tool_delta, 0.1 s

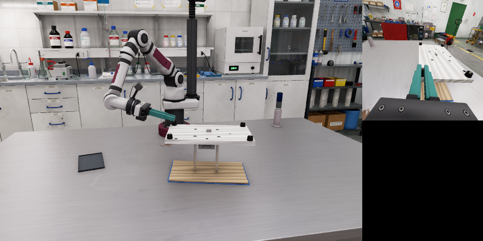R -37 264 929, 96 25 -14, -14 0 -99, 6. Camera 449, 0 28 96, 100 1 0

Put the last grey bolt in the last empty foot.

R500500500500500500516
